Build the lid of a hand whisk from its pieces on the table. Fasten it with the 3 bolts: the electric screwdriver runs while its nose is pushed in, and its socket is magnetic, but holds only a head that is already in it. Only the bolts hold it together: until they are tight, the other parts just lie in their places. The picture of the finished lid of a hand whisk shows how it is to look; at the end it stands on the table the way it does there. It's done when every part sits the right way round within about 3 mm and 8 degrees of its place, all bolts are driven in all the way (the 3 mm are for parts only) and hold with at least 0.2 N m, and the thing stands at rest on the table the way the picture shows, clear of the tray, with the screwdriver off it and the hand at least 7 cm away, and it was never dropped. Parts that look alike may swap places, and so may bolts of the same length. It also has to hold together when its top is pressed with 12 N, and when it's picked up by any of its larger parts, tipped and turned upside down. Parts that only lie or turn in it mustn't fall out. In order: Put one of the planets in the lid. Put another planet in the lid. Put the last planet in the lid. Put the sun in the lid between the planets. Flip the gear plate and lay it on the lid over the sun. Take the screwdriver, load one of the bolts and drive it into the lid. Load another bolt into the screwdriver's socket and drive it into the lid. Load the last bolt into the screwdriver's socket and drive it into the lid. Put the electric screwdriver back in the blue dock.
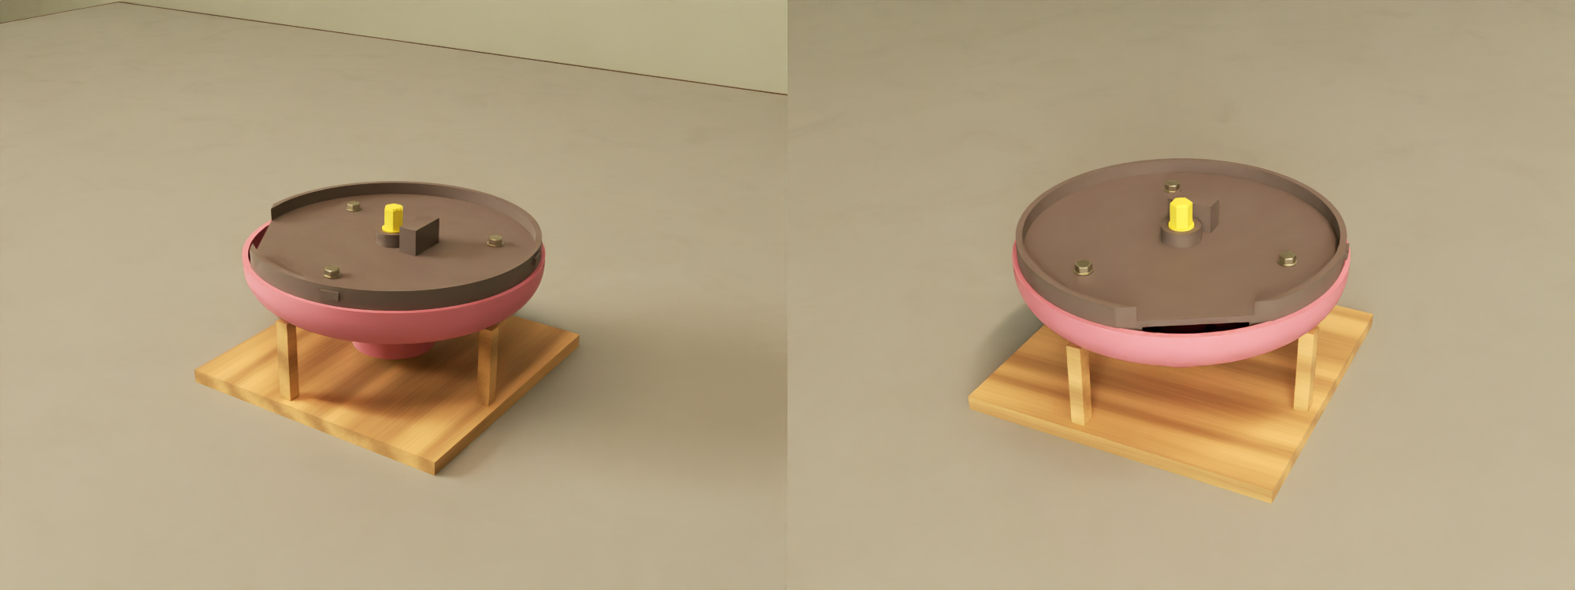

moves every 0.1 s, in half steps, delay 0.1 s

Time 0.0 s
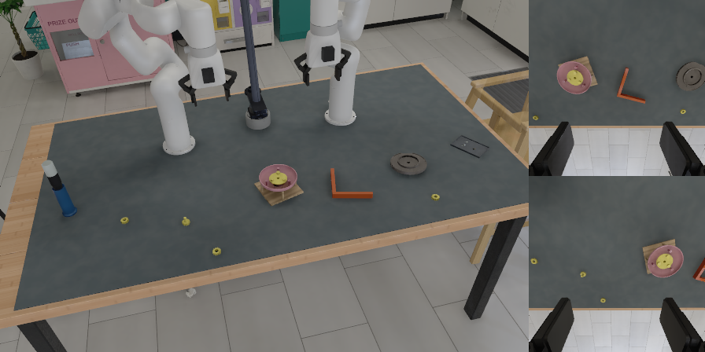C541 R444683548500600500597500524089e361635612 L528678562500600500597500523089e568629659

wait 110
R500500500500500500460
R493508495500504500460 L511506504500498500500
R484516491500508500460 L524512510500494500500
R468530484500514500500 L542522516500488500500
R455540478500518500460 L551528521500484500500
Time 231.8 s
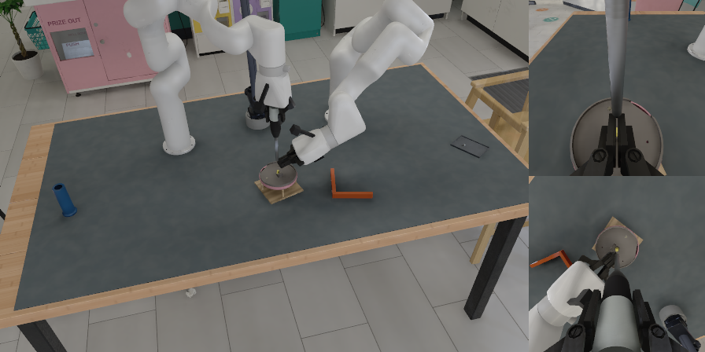C541 R491697543500600500410500543034e402628602 L495742544411541480478500598002e596649614

hold
hold
hold
hold
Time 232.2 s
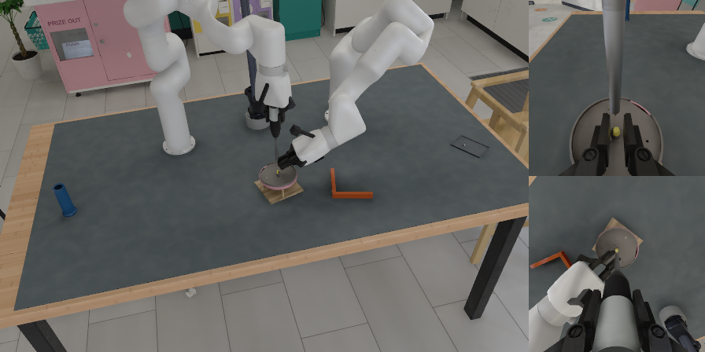C541 R491697543500600499410500543034e402628602 L495742544411541481479500598012e596649614

hold
hold
L502498502
L511496502
L519496504
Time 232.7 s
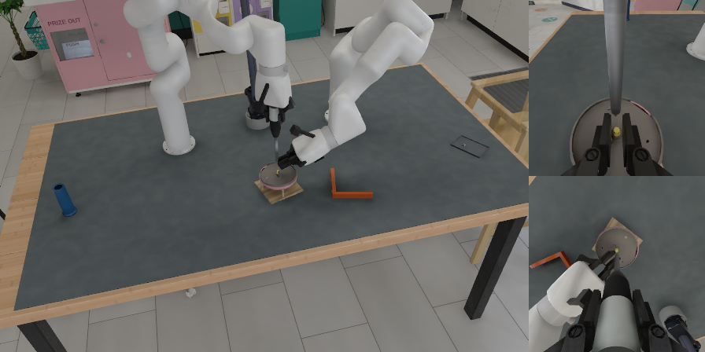C541 R491697543500600499410500543034e402628602 L496742545411541481479500598012e596648615

L517496505499498504500
R500498502 L515500503498498511500
R500500508500494500500 L513502502497500517500
R501504514500486500500 L513504502496500521500
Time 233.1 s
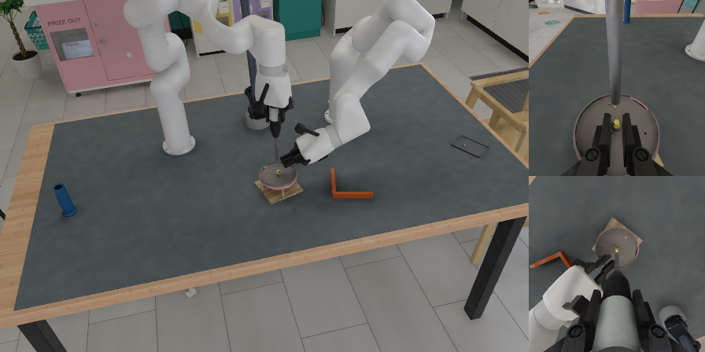C541 R491697544500600499410500543034e402628602 L499741545409537479478500598012e601651617

R502508522500480500500 L509502502496500521500
R501510528500474500500 L509504502497500517500
R502512532500468500500 L506502499496500513500
R502514530500466500500 L504502499498500509500
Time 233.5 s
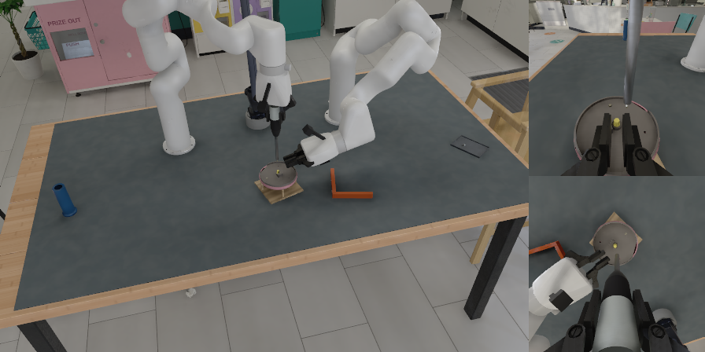C541 R492699549500600499404500527034e400627603 L501742546405524479478500598012e607658616

R501516526500466500500 L500500500
R500514522500472500500
R500522520502482500500
R499528518502492500500
